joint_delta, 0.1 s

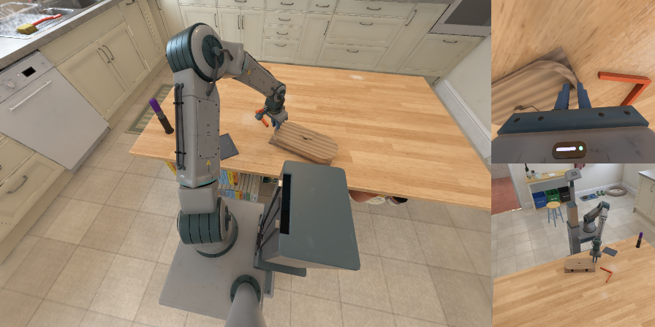R joints 77 40 -39 103 31 35 1, -113 -531 69, -17 -17 -97, 75 -66 -2, 15. Torso joints 431. Base. Head -80 58. Camera -65 82 667, 9 -52 -85, -99 -17 0

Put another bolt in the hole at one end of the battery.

R497495495498496507503500 B500500500 E501500
